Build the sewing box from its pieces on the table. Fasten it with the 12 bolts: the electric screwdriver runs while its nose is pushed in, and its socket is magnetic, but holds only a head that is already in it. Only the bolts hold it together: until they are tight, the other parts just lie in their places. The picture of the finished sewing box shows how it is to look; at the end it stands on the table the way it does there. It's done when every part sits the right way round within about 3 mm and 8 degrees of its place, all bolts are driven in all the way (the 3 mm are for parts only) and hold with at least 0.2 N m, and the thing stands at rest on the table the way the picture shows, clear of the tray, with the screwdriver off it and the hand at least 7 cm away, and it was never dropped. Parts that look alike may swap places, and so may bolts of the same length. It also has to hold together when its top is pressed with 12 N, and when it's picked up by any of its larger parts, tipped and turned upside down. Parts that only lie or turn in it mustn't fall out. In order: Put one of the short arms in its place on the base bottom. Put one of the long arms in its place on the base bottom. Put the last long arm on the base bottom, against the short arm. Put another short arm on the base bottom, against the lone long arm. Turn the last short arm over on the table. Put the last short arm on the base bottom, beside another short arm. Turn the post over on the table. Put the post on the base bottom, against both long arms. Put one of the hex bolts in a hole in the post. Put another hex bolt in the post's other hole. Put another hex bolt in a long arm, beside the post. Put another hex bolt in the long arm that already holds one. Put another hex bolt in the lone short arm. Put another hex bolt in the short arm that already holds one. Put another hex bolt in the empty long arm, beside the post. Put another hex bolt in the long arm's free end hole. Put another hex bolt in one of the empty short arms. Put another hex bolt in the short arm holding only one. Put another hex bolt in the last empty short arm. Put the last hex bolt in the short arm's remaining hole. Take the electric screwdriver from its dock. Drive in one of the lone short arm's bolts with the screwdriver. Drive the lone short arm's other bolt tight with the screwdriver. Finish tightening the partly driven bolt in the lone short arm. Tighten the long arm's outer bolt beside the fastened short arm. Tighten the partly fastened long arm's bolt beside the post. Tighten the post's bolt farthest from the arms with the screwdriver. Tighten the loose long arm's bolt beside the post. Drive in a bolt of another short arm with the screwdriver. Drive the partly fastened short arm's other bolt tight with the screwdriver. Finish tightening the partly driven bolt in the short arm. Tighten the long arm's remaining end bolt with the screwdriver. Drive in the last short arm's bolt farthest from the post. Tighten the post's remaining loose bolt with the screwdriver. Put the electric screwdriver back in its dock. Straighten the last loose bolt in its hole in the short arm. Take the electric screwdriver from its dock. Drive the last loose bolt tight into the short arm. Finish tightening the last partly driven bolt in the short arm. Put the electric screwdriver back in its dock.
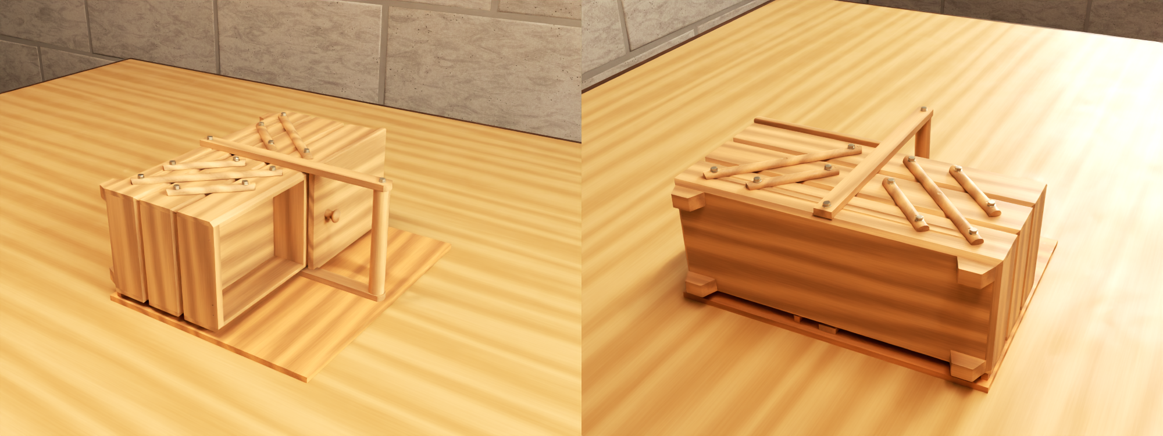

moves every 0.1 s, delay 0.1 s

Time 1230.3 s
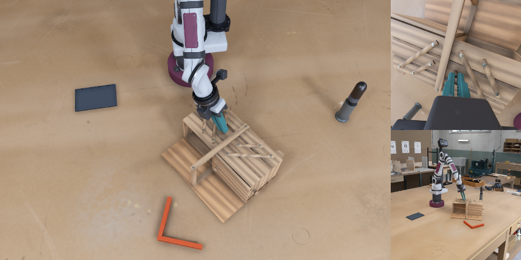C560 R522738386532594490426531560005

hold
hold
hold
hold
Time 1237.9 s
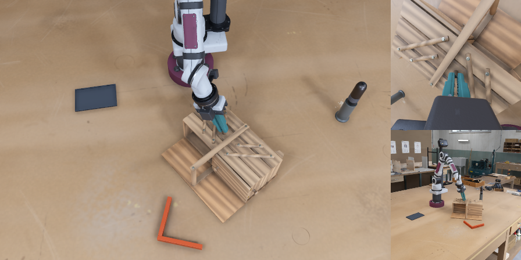C560 R522738386532594491412534532005

hold
hold
hold
hold
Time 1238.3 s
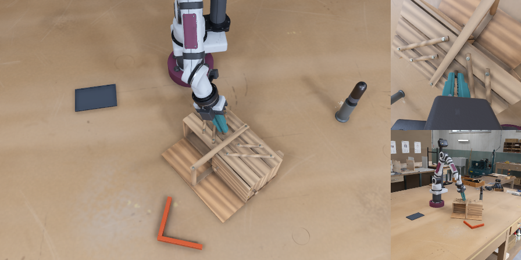C560 R522738386532594491412534532005

hold
hold
hold
hold
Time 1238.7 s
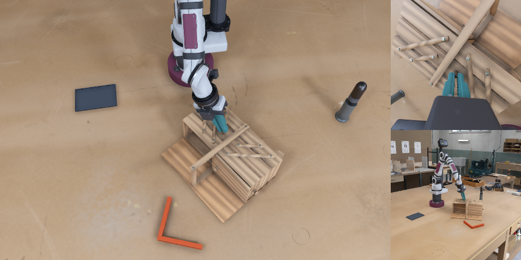C560 R522738386532594491411534532005

hold
hold
hold
hold
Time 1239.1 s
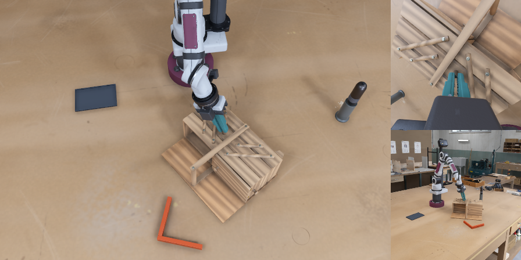C560 R522738386532594491411534532005

hold
hold
hold
hold
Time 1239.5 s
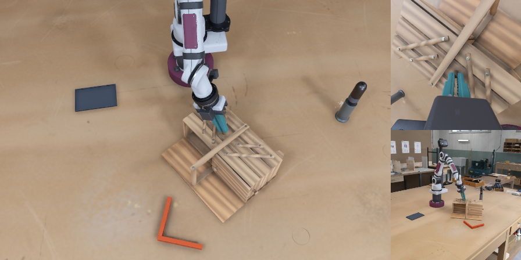C560 R522738386532594491411534532005

hold
hold
hold
hold
hold
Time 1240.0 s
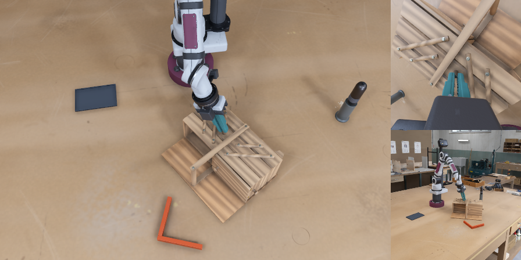C560 R522738386532594491411534532005

hold
hold
hold
hold
hold
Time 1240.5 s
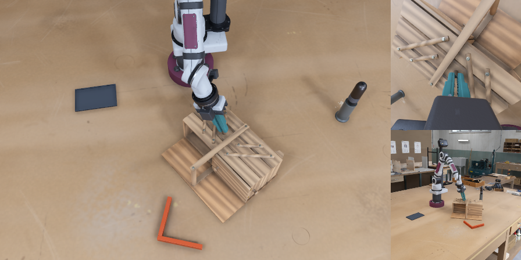C560 R522738386532594491411534532005

hold
hold
hold
hold
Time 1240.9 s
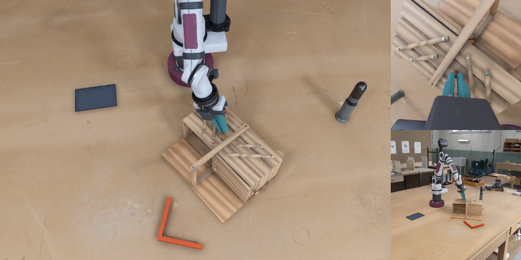C560 R522738386532594491411534532005

hold
hold
hold
hold
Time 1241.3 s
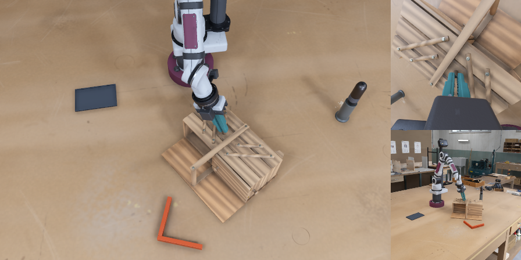C560 R522738386532594491411534532005

hold
hold
hold
hold
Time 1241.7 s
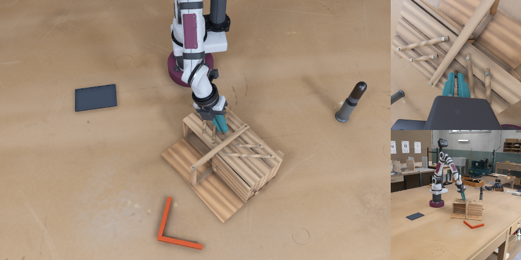C560 R522738386532594491411534532005

hold
hold
hold
hold
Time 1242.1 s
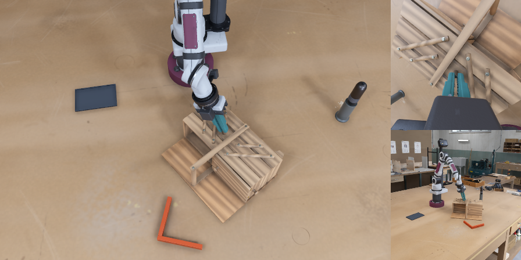C560 R522738386532594491411534532005

hold
hold
hold
hold
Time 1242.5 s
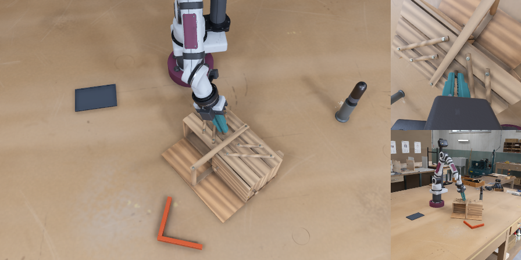C560 R522738386532594491411534532005

hold
hold
hold
hold
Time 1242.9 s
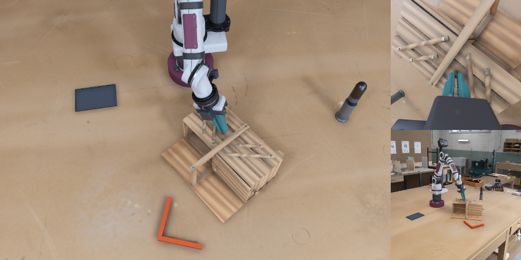C560 R522738386532594491411534532005

hold
hold
hold
hold
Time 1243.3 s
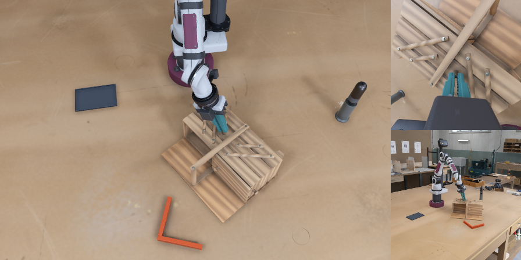C560 R522738386532594491411534532005

hold
hold
hold
hold
hold
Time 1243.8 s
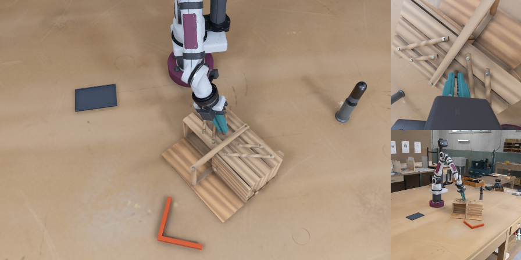C560 R522738386532594491411534532005

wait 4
R502504500500502500500
R502504500502506499500
R502505500503510499500
R503506500504512498500
